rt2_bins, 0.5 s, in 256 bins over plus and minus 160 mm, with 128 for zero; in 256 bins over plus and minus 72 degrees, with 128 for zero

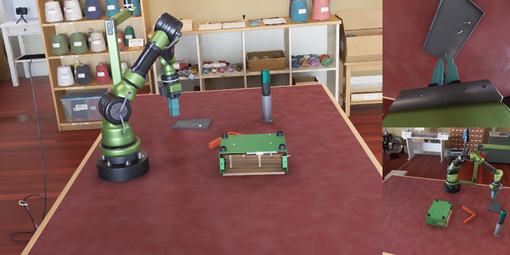R 136 397 62, 3 1 -100, 52 -86 1, 11. Camera 380 -1506 680, -9 94 -34, 99 7 -8

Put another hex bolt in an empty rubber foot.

0 128 131 124 128 128 129 226
